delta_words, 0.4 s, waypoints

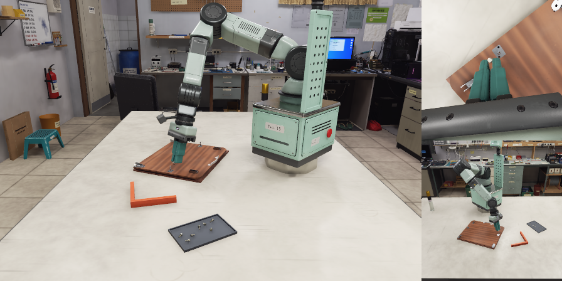R -114 426 1028, -20 96 -19, -68 0 73, 6. Camera 487, 0 33 94, 100 -1 0

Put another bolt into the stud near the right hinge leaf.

R left 6 down 2 away 15 tipnear 1 ccw 10 tipleft 1 open 2
